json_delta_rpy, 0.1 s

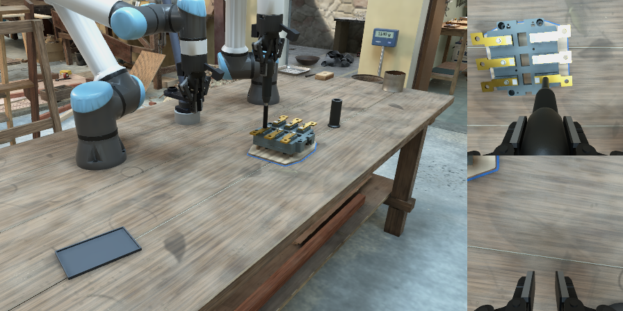R 262 -201 171, 1 0 -100, 15 -99 0, 20. L 397 -29 275, 0 1 -100, 0 -100 -1, 35. Camera 1072 -979 520, -59 69 -42, 76 65 1

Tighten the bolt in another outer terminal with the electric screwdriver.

{"left": {"grip": 0.00}}
